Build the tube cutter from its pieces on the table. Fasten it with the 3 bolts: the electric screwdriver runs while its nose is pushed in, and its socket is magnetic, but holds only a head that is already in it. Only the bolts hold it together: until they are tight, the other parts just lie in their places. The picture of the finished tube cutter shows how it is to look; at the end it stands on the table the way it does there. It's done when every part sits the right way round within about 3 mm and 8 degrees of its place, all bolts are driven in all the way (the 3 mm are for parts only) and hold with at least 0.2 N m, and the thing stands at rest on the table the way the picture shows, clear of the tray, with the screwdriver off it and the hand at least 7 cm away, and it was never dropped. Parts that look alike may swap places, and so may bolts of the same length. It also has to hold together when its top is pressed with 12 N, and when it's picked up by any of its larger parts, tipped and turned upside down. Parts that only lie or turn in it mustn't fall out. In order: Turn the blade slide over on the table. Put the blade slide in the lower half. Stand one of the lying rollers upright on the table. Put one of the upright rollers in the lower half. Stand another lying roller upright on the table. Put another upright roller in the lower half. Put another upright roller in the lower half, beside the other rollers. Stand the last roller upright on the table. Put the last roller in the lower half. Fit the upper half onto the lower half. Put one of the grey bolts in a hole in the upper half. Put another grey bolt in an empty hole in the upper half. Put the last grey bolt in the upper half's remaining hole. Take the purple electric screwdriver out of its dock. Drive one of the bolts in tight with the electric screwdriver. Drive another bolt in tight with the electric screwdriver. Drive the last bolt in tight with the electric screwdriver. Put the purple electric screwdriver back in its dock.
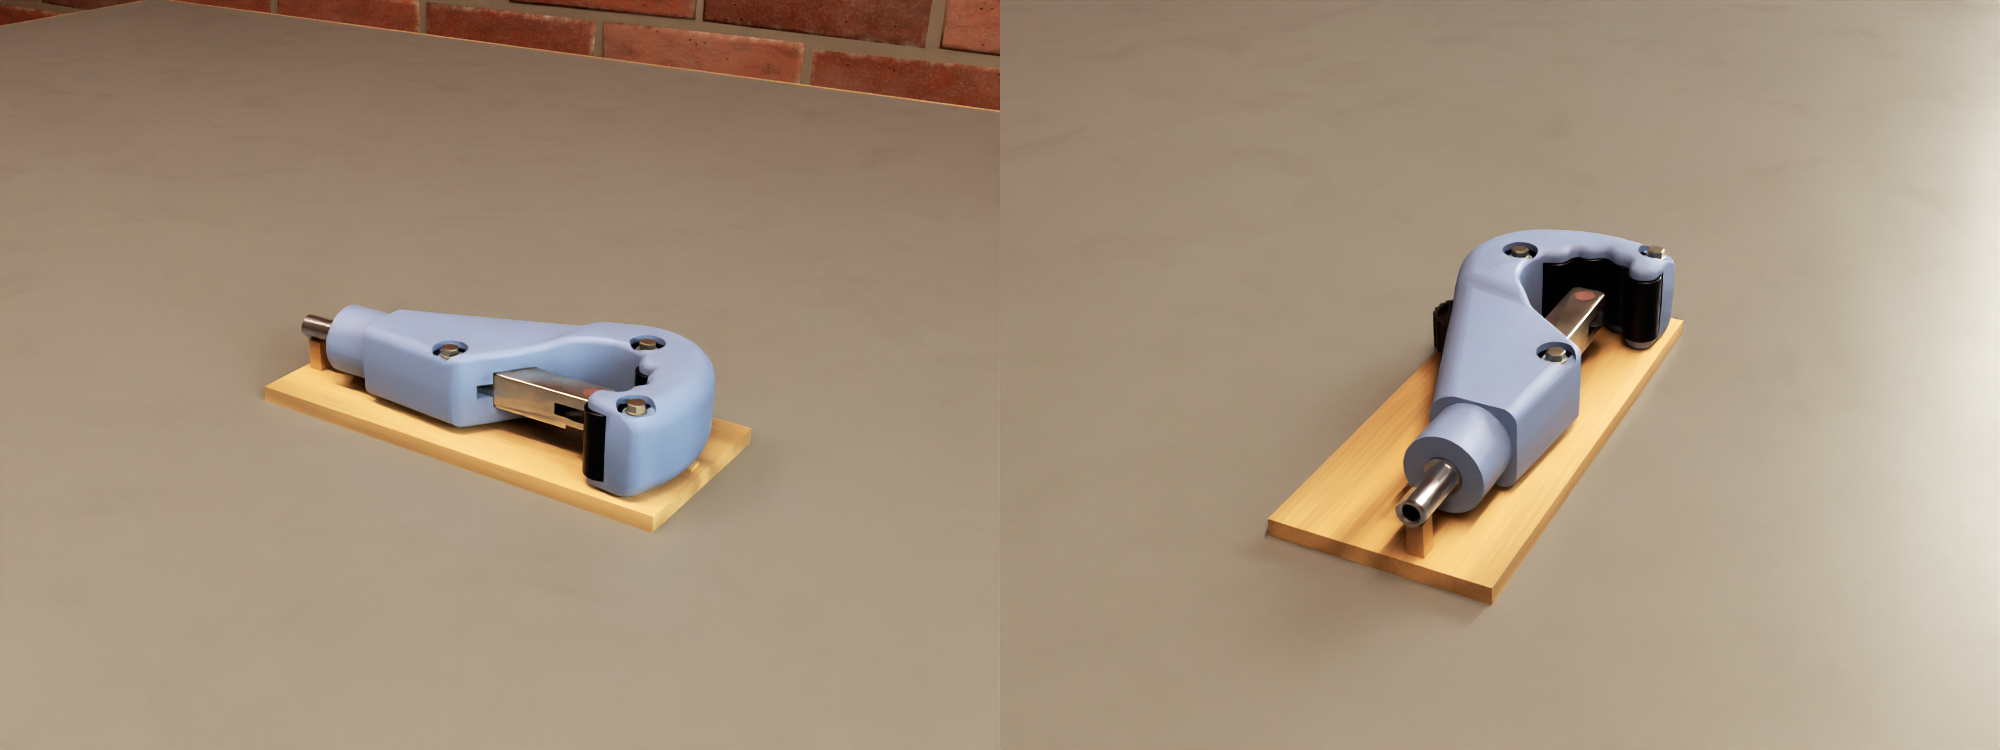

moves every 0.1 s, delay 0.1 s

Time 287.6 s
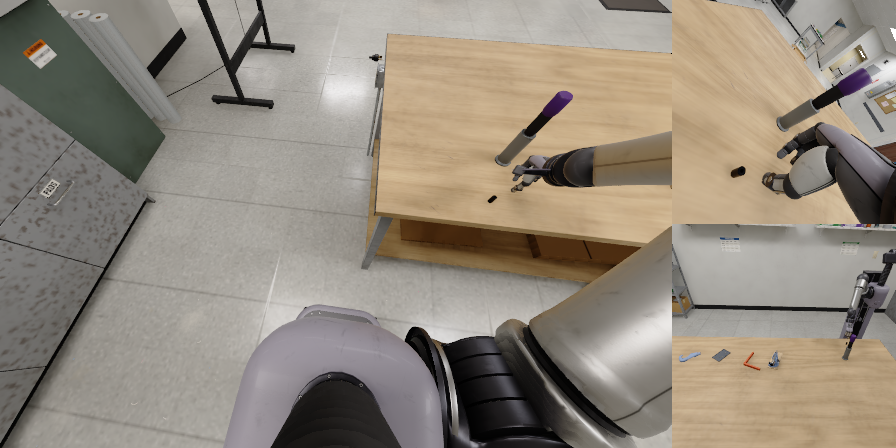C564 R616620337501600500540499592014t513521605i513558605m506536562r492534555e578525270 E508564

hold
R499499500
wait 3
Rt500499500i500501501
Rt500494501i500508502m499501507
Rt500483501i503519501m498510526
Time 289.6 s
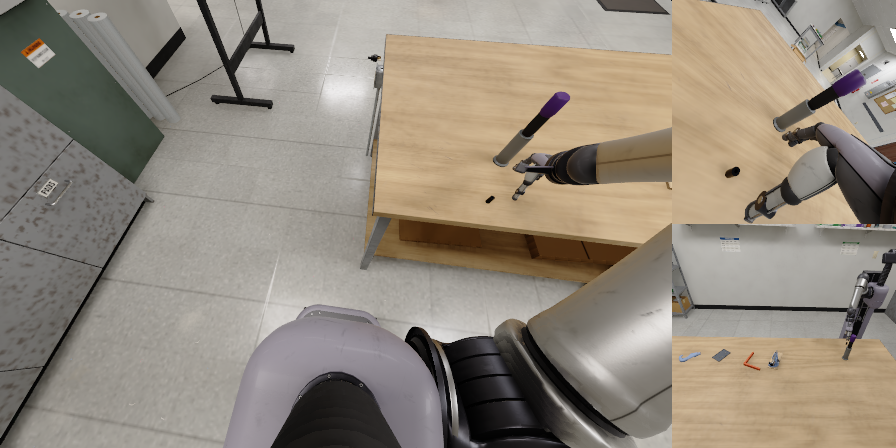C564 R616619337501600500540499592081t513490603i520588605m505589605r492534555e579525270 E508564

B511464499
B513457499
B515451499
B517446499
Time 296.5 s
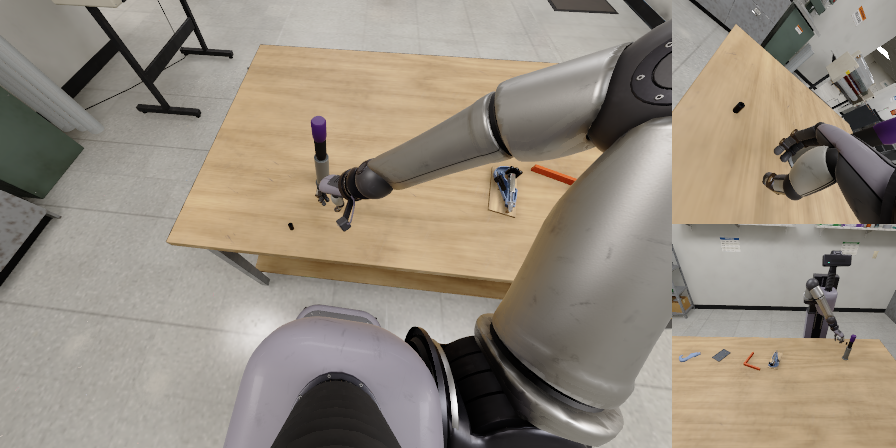C564 R491625322501600501419500559024t512521604i520557605m506558605r492534556e548524284 E508564

R446504494500484500500
R454507494500486500500
R467510496500490501500
R479512497500493501500
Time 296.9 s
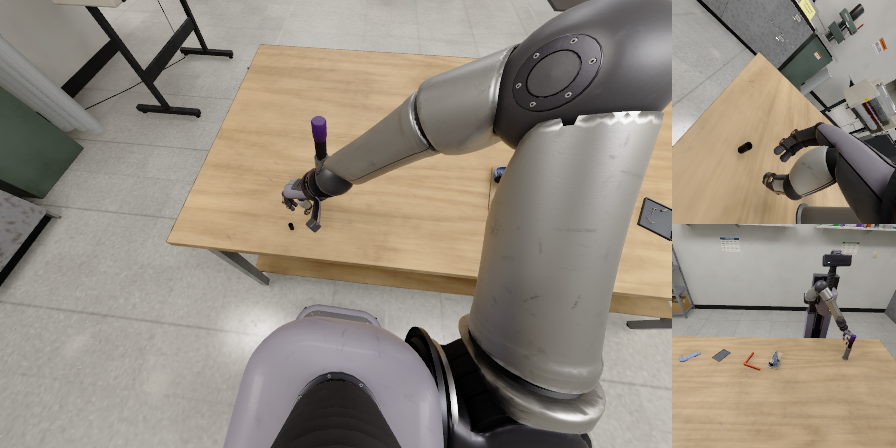C564 R472627320501600501409500541024t512521604i520557605m506558605r492534556e536527288 E508564

R489510499
R495507500
R498504500
hold
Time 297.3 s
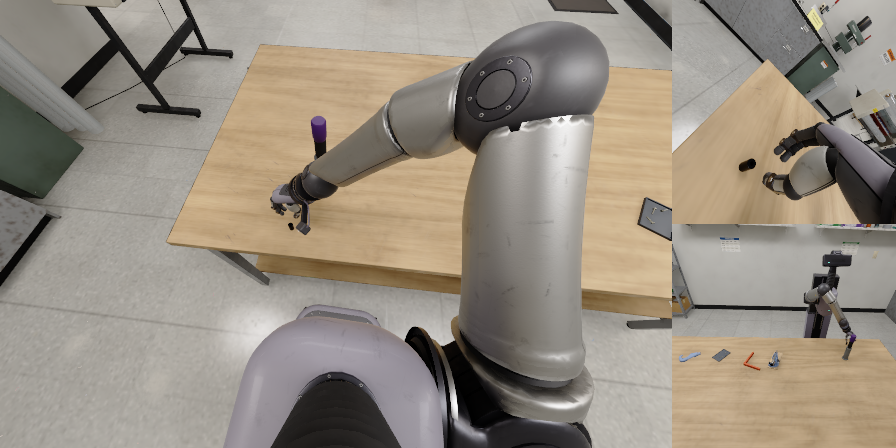C564 R469630320500600501408500539024t512521604i520557605m506558605r492534556e534530290 E508564

hold
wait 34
R500500499
R499501496
R499504493
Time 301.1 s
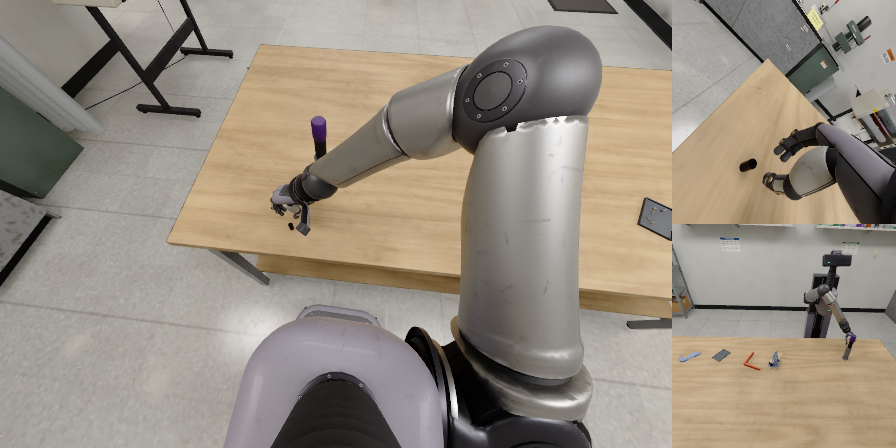C564 R469631320500600501408500539024t512521604i520557605m506558605r492534556e534531290 E508564

R499508489
R500511487
R500513488
R500513492e505512508
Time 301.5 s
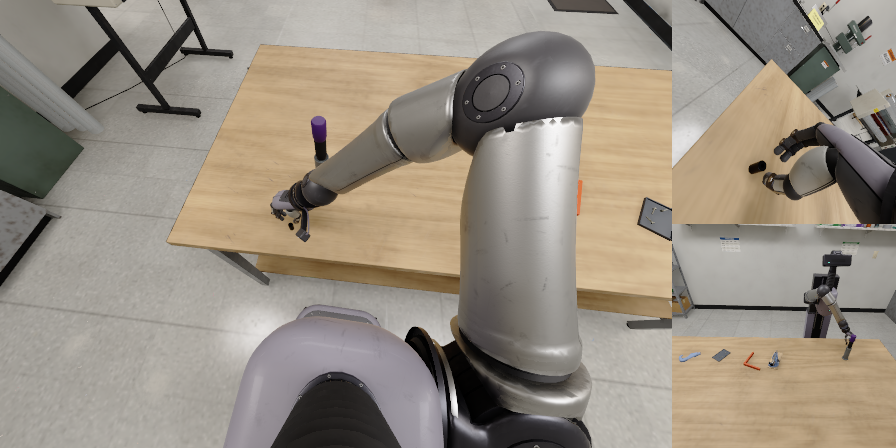C564 R469634316500600501408500539024t512521604i520557605m506558605r492534556e535533292 E508564

R500511496
R501507499
hold
hold
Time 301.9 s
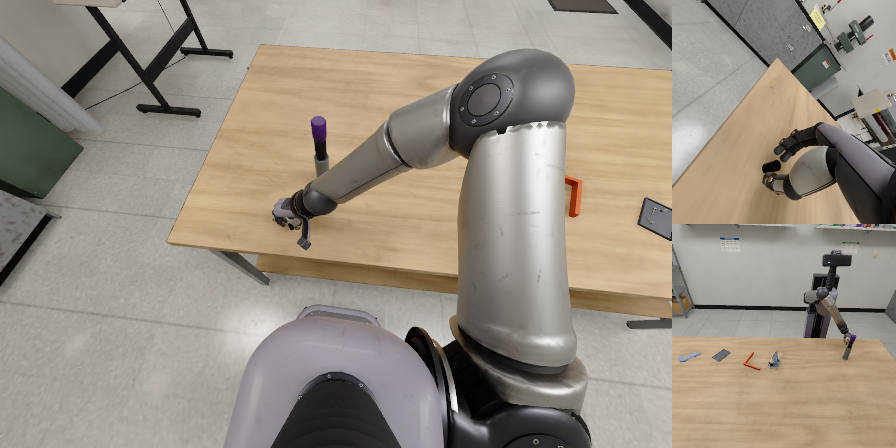C564 R469637315500600501408500539024t512521604i520557605m506558605r492534556e536536294 E508564

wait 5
Rt500503500i500498500m500497500
Rt500505500i500496500m500496500
Rm500496500
Rt500504500i500496500m500496500
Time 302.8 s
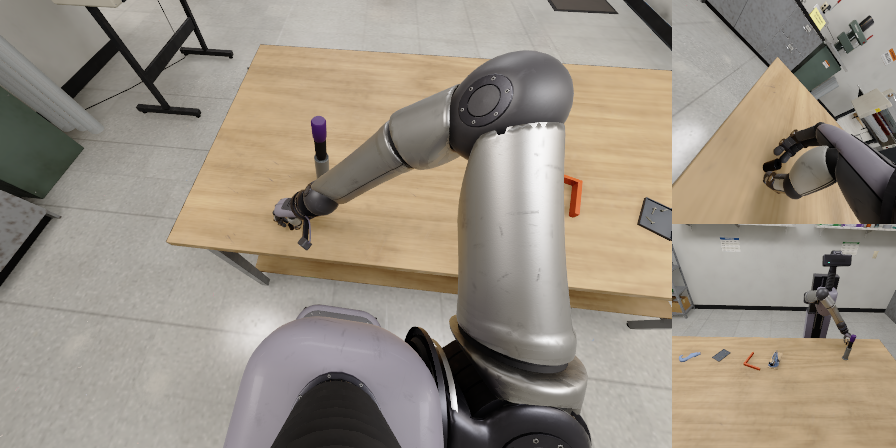C564 R469637315500600501408500539018t512524604i520555605m506555605r492534556e536536294 E508564

Rt500504500i500496500m500496500
Rt500504500i500496500m500496500
Rt500504500i500496500m500496500
Rt500504500i500496500m500496500
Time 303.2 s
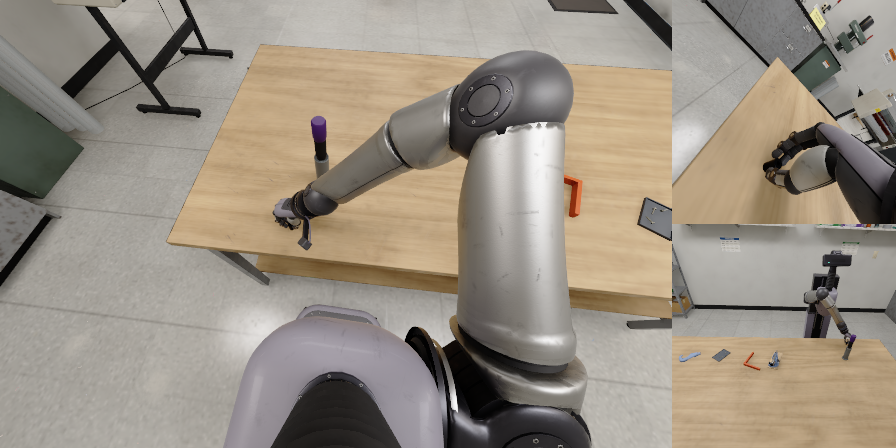C564 R469637315500600501408500539009t513529605i520550605m506550605r492534556e536536294 E508564

Rt500499500i500495500m500495500
Rt500504498i500499499m500499499r500500499
Rt501509497i499498499m499498499r500500498
Rt501514496i499498499m499498498r500500497
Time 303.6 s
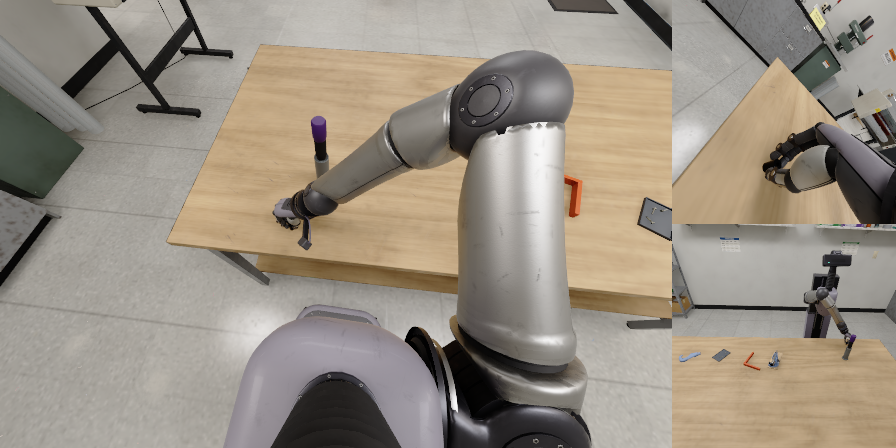C564 R469637315500600501408500539008t512528604i520548605m506548605r492534555e536536294 E508564

Ri499496499m499496498
Rt501510497i499494498m500495498r500500498
Ri498493497r500500498
Rr500500498
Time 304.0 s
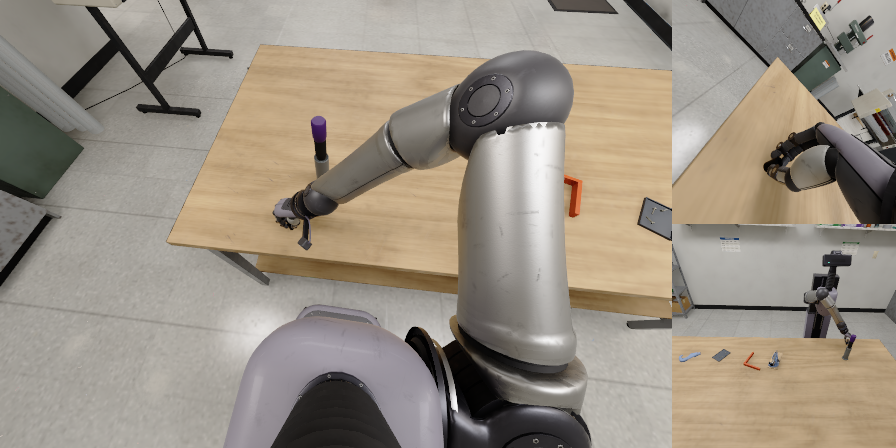C564 R469637315500600501408500539005t513532604i520549605m505549605r492534552e536536294 E508564

Rr500500498
Rr500500498
Rr500500498
Rr500501498
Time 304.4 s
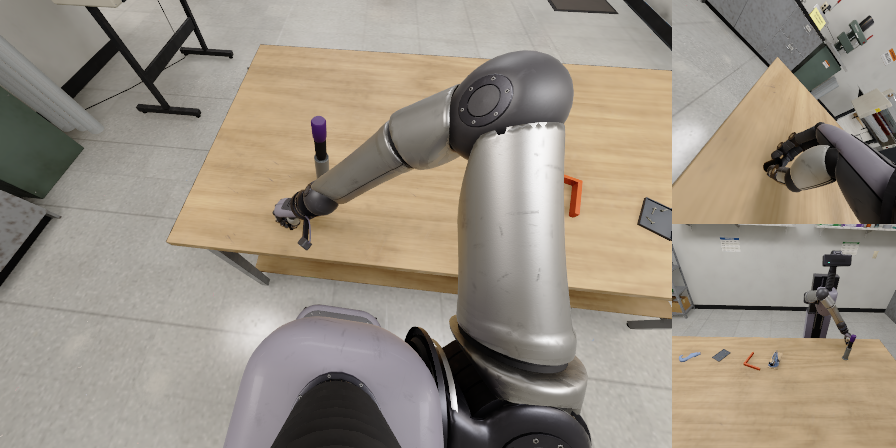C564 R469637315500600501408500539005t513531604i519549605m505548605r492534549e536536294 E508564

Rr500501498
hold
Rr500501499
Rr500501499
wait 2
R499498499
R499496499
R500492499t500509497
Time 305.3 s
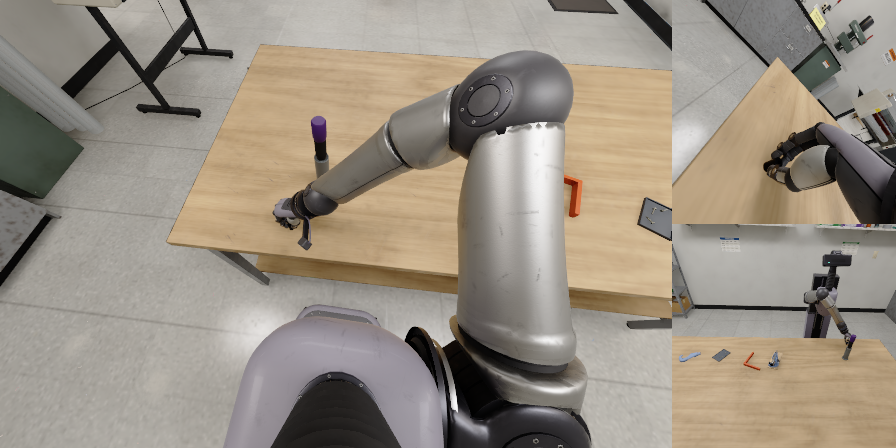C564 R469637315500600501408500539005t513531604i519549605m505548605r492536547e536536294 E508564

R502488500
R509485502501502500500i499494498
R518485505500504500500
R532488510500507500500
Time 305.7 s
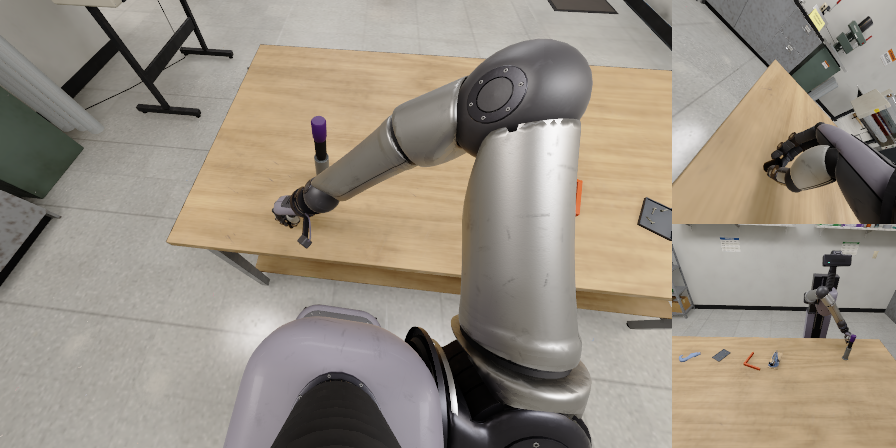C564 R471633315500600501408500540005t512531604i519549605m505548605r492536547e539531291 E508564

R543492514500509500500
R551495515500511500500
R554497514500511500500m500495497
R556496514500512500500
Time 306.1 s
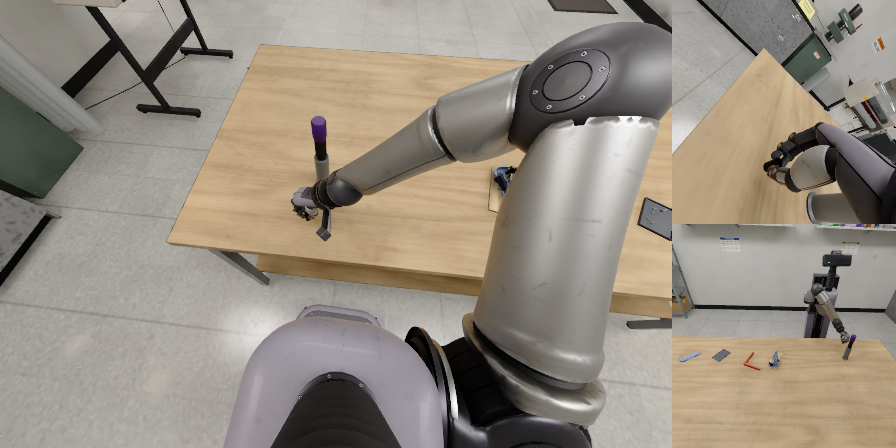C564 R488630320500600501414499551005t512531604i520549605m505548605r492536547e551529288 E508564

R557496515500512499500
R558496515500513499500
R559496515500513499500
R558496514500512500500
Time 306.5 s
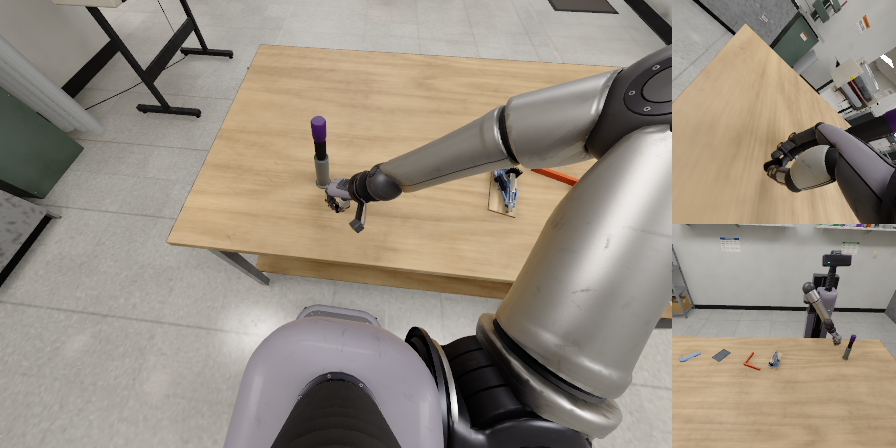C564 R506629325500600501422499562006t512531604i520549605m505549605r492536547e565528283 E508564

R556496514501512500500
R554496515501512500500
R555497515500513500500
R557497516500513499500
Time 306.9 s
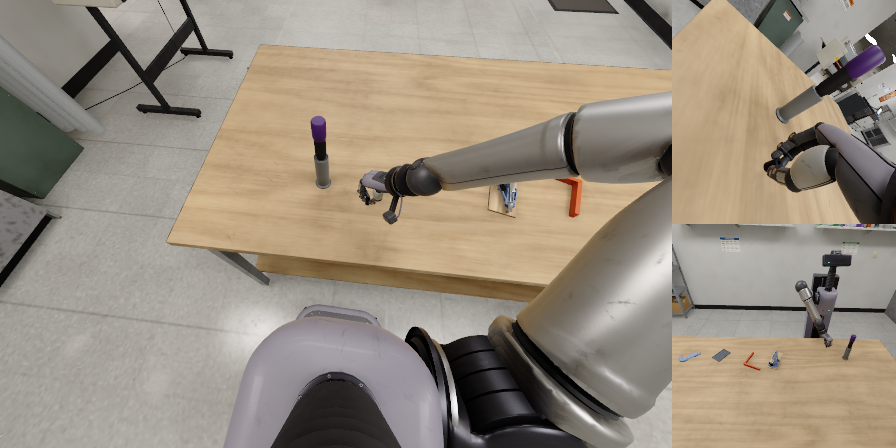C564 R528628331500600502433498574005t512531604i520549605m505548605r492536547e575528276 E508564

R558497516500513499500
R557497515500512499500
R555497513500512500500
R555497513500512500500e510502490
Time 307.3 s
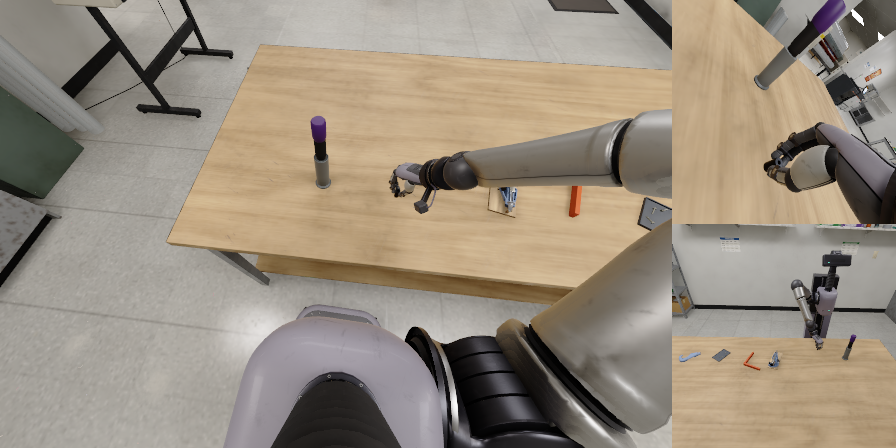C564 R549627336500600502445499584005t512531604i520549605m505548605r492536547e581529271 E508564

R557496514501513500500
R557496515501512499500
R557496514500512499500
R557496514500512499500
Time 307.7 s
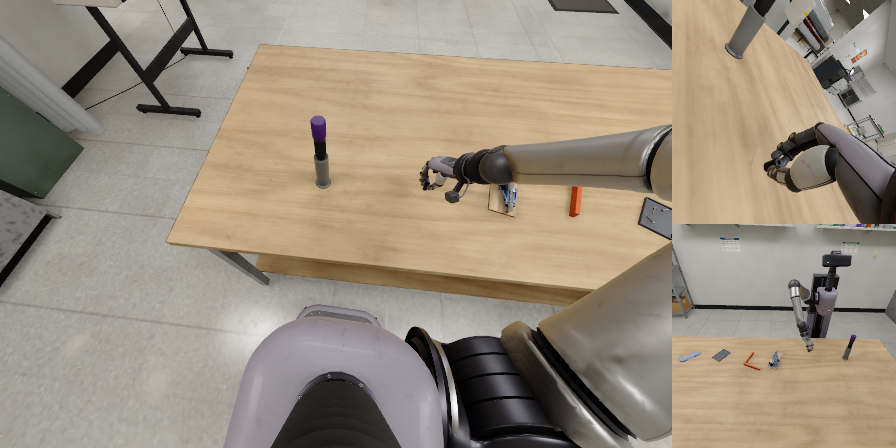C564 R569626342500600502458498591005t512531604i520549605m505548605r492536547e584530268 E508564

R558496514500513500500
R559495515501513500500e504508505
R559495515501513500500t501509497m500495498
R556496515500512499500
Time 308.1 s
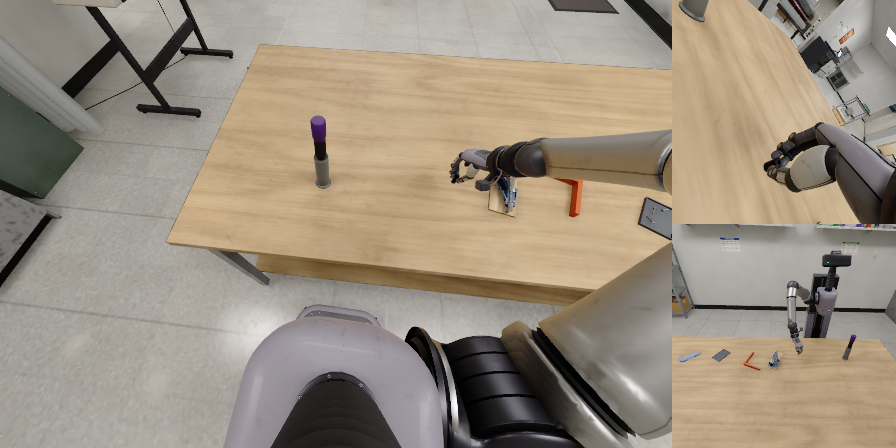C564 R587625346500600502471498596005t512531604i520549605m505548605r492536547e585533270 E508564

R554496514500512499500
R554497514500512499500
R555496514501512499500
R555498514501512499500
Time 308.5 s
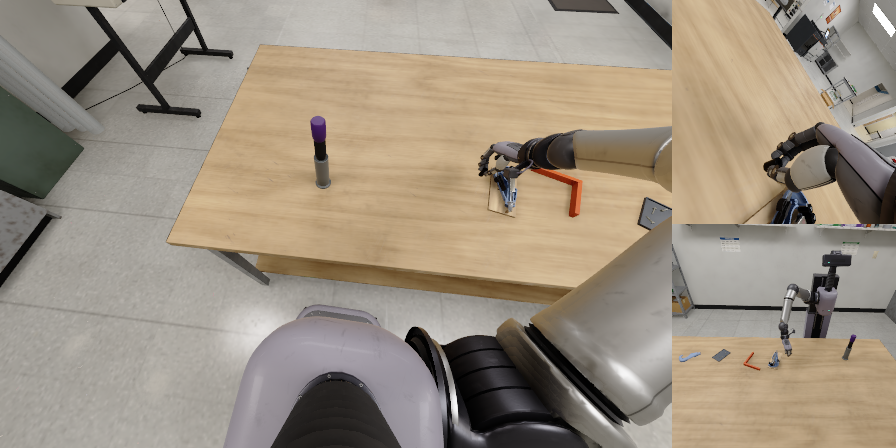C564 R610624352501600502487498599005t512531604i520549605m506548605r492536547e586539274 E508564

R554498513501512500500
R545501511501510500500
R534503508500508500500
R520504505500505499500
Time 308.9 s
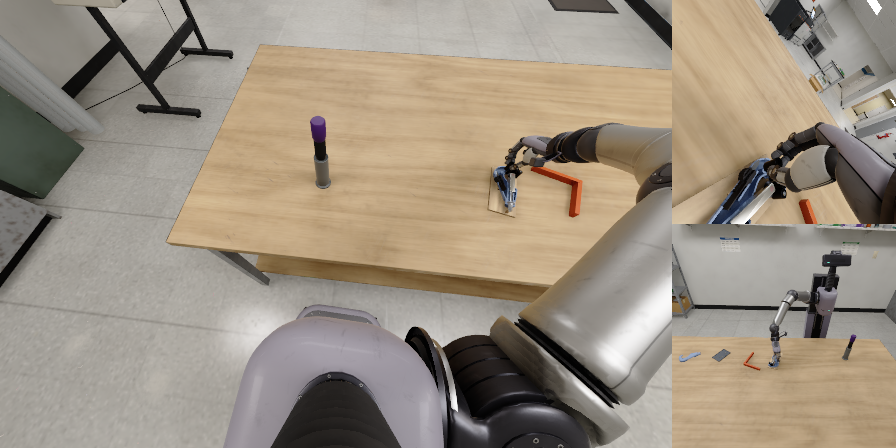C564 R625624356501600503499497600005t512531604i520549605m506548605r492536547e587549279 E508564

R510504502
R503502501
hold
hold
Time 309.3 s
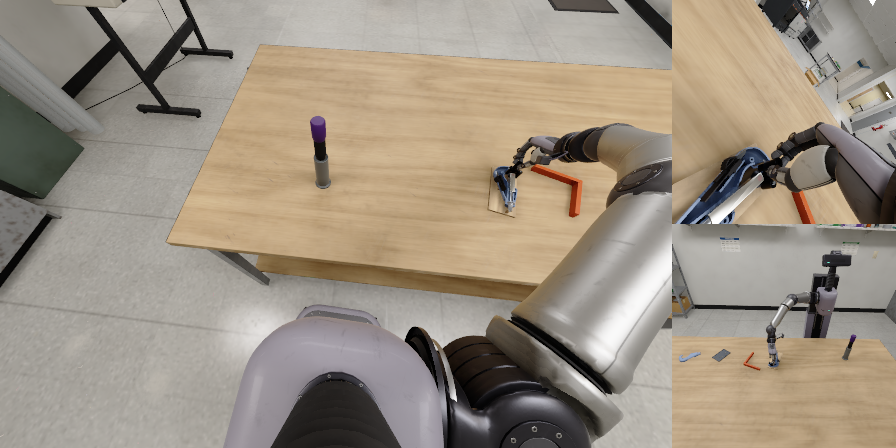C564 R629626357502600502502498600005t512531604i520549605m506548605r492536547e588552280 E508564

hold
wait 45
Rm499495498
hold
hold
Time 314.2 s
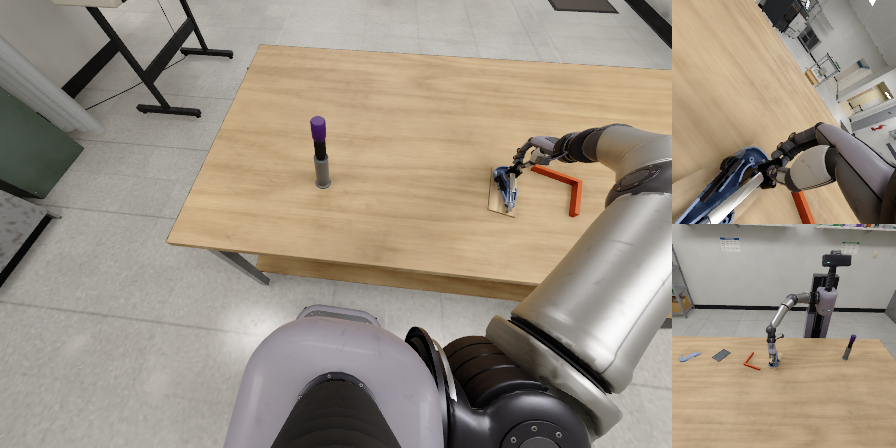C564 R629626357502600502502498600005t512531604i520549605m505548605r492536547e588552280 E508564

Ri499494498
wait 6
Ri499494498
hold
hold
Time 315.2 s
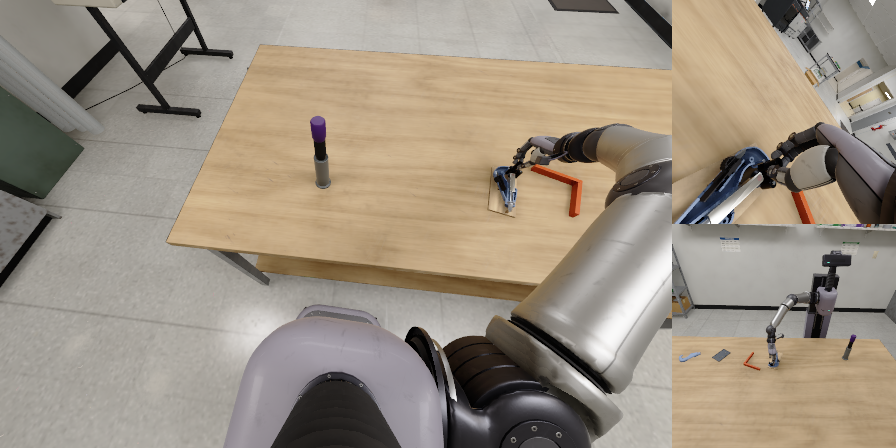C564 R629626357502600502502498600005t512531604i520549605m505548605r492536547e588552280 E508564

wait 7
R499498500
R499498502501500500500
R497498504
R496499506501500501500
R496499506
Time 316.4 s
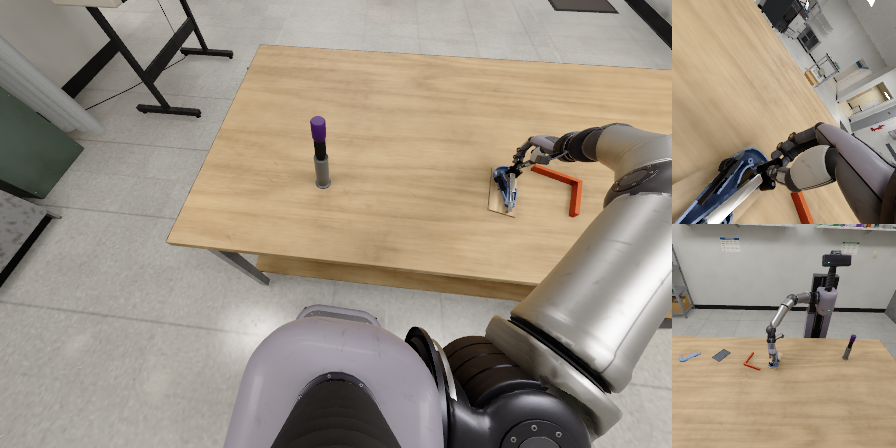C564 R629626358501600503502497600005t512531604i520549605m505548605r492536547e587553281 E508564

R497499504
R498499502
hold
hold
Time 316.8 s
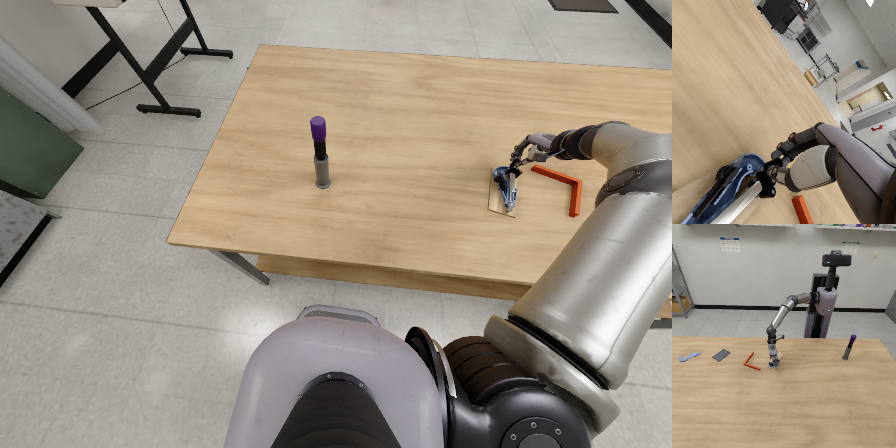C564 R628626360501600503502497600005t512531604i520549605m505548605r492536547e587554282 E508564

hold
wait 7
Ri499493498
hold
hold
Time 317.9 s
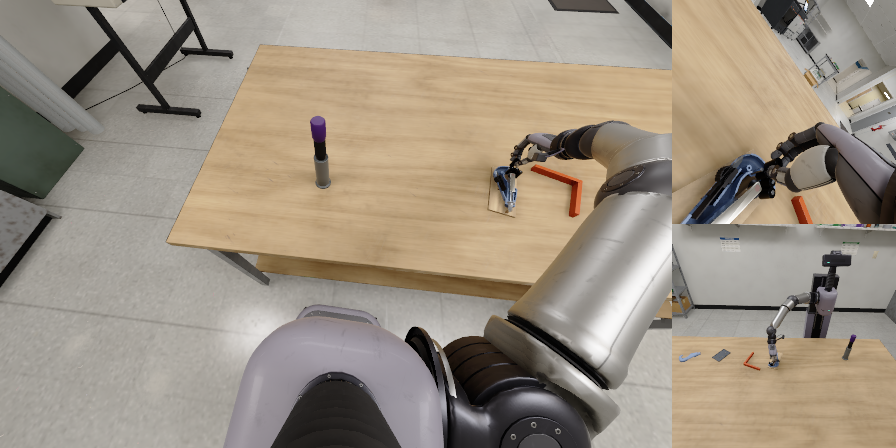C564 R628626360501600503502497600005t512531604i520548605m505548605r492536547e587554282 E508564

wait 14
Rm500496498
hold
hold
Ri498493497
hold
hold
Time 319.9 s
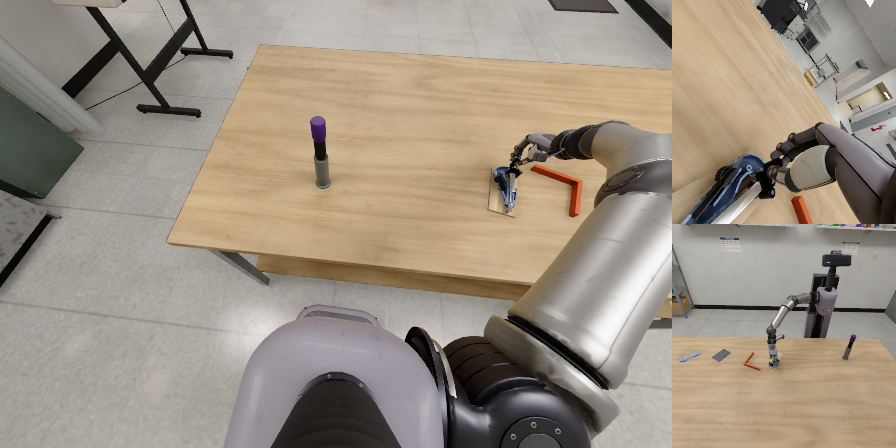C564 R628626360501600503502497600005t512531604i520548605m505548605r492536547e587554282 E508564

hold
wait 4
Rm501497499
hold
hold
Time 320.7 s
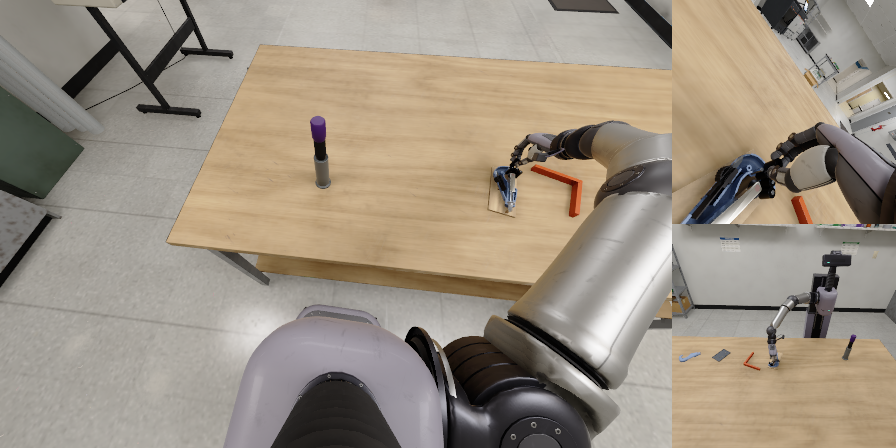C564 R628626360501600503502497600005t512530604i520548605m505548605r492536547e587554282 E508564

hold
hold
hold
hold
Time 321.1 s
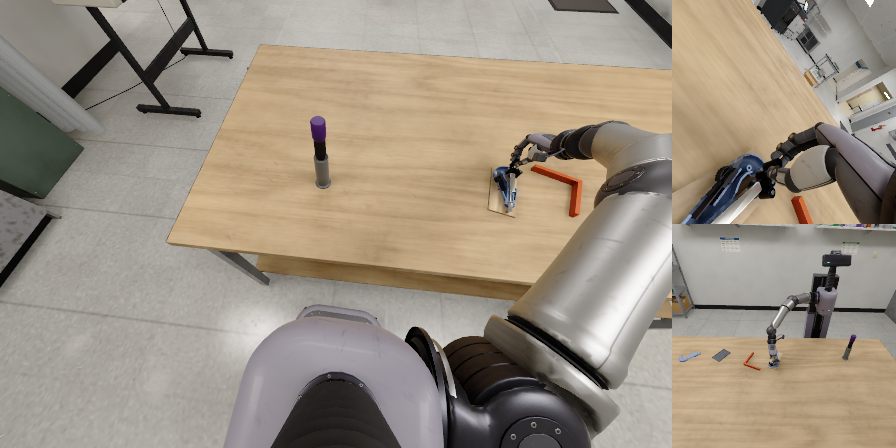C564 R628626360501600503502497600005t512530604i520548605m506548605r492536547e587554282 E508564

Ri499494498
hold
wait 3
Rt502510497
Rm499496498
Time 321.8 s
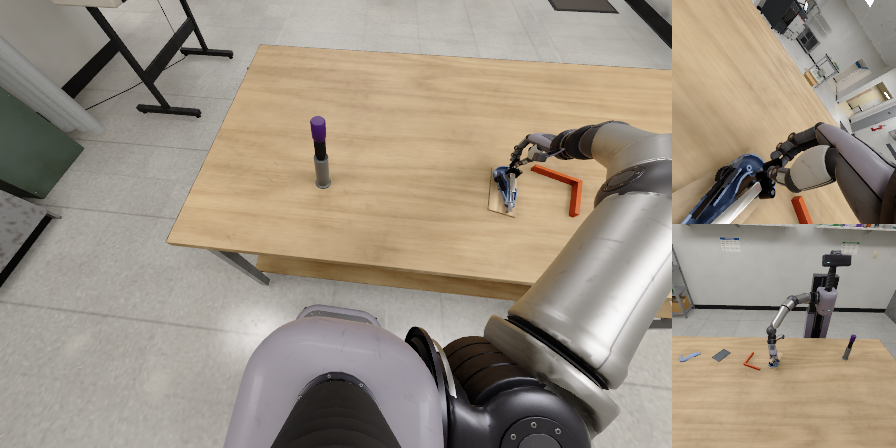C564 R628626360501600503502497600005t512530604i520548605m506548605r492536547e587554282 E508564

hold
hold
hold
hold
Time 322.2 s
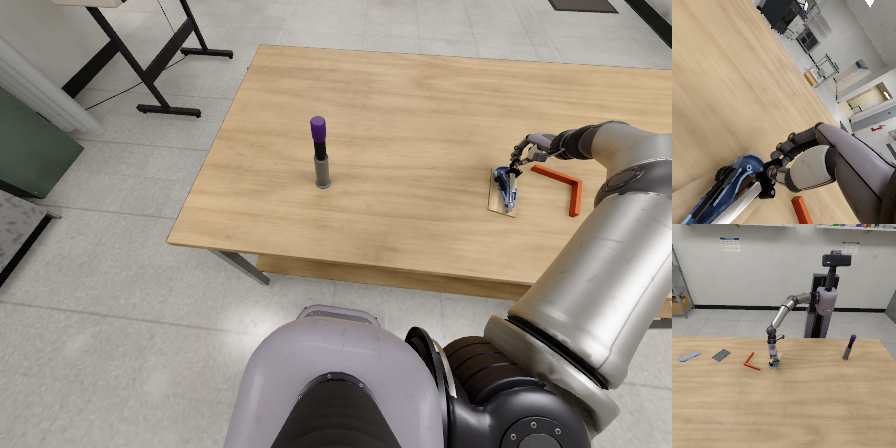C564 R628626360501600503502497600005t512531604i520548605m505548605r492536547e587554282 E508564

hold
hold
hold
Ri498493497
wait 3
Ri499494498
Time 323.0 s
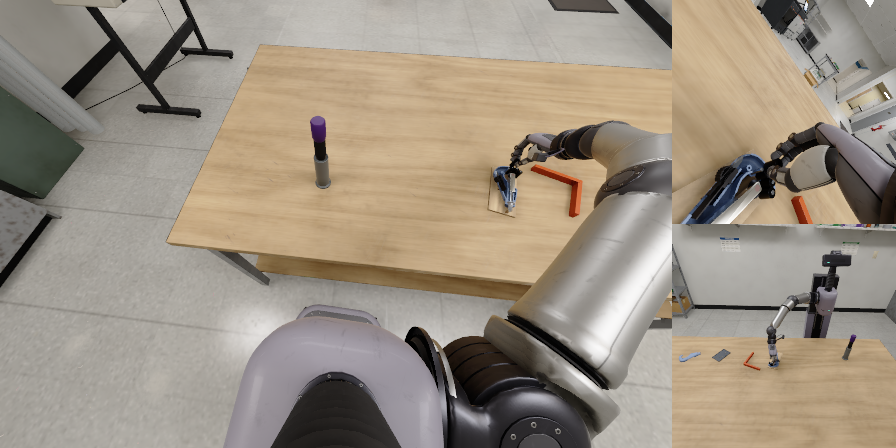C564 R628626360501600503502497600005t512530604i520548605m505548605r492536547e587554282 E508564

hold
hold
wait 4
R499500499
R500501499
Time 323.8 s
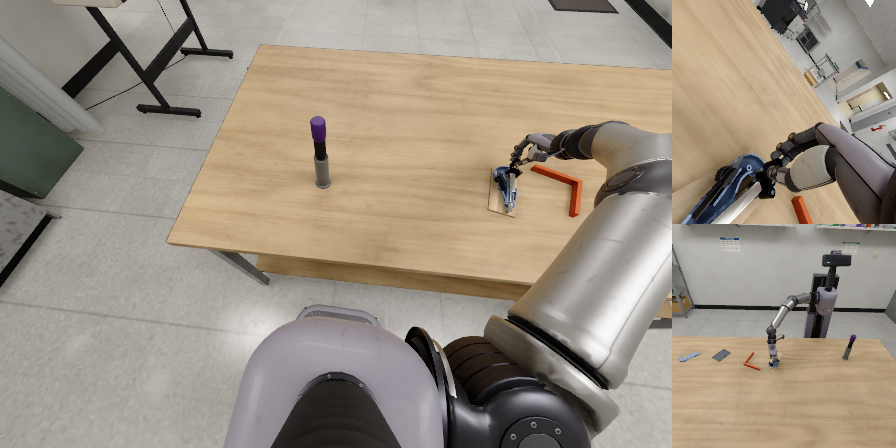C564 R628626360501600503502497600005t512530604i520548605m505548605r492536547e587554282 E508564

R500503499
hold
R499502499
R499502499
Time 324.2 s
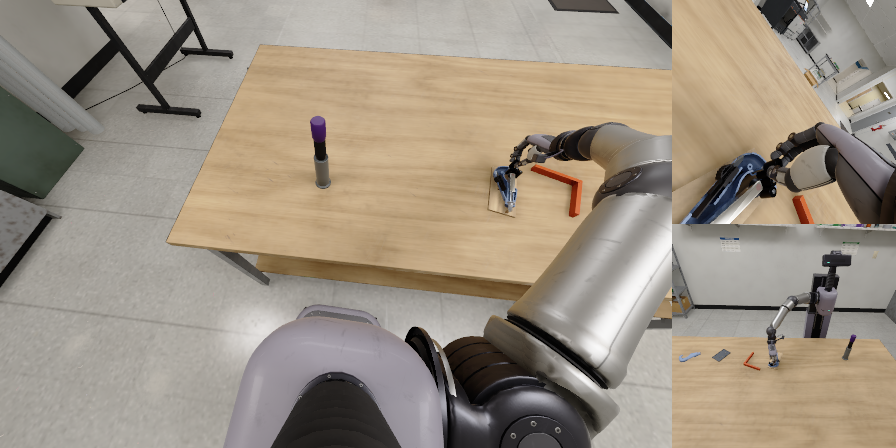C564 R628627360501600503502497600005t512530604i520548605m505548605r492536547e587555282 E508564

R499502499
R499502499
R499501499
R498500500
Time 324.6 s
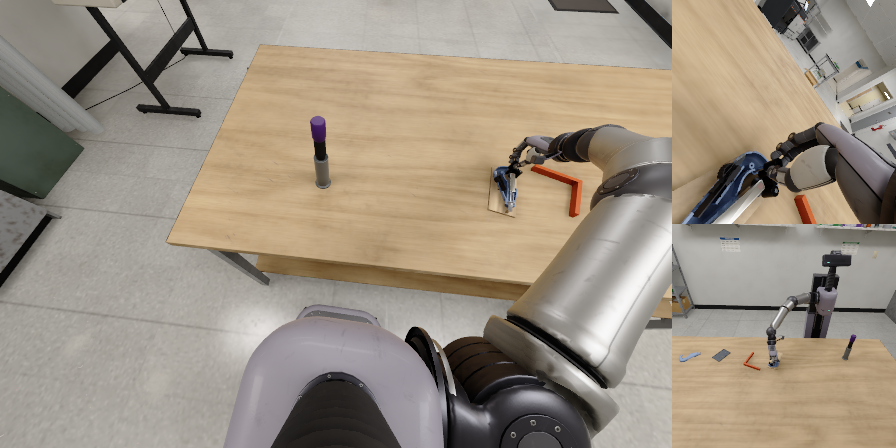C564 R628628359501600503502497600005t512530604i520548605m505548605r492536547e587556282 E508564

hold
R498499500
R498499498
R499499498
